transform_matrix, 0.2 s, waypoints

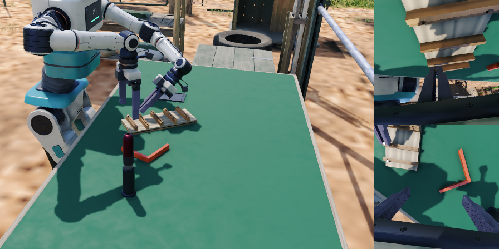R 378 -328 928, 0 0 -100, 57 -82 0, 128. L 378 -109 818, -60 -41 -68, 56 -83 0, 6. Base. Camera 729 -1654 1598, -9 88 -47, 99 13 6
right matrix: 0.824 0.566 0.002 0.378 0.566 -0.824 0.002 -0.328 0.003 0.000 -1.000 0.928; gripper: 0.128
left matrix: 0.564 0.563 -0.605 0.378 0.386 -0.827 -0.409 -0.109 -0.730 -0.003 -0.683 0.818; gripper: 0.006
base: 0.000 0.000 0.000

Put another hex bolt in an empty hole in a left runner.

right matrix: 0.824 0.567 0.002 0.378 0.567 -0.824 0.002 -0.328 0.003 -0.001 -1.000 0.927
left matrix: 0.565 0.562 -0.604 0.378 0.386 -0.827 -0.409 -0.108 -0.729 -0.002 -0.684 0.815; gripper: 0.000
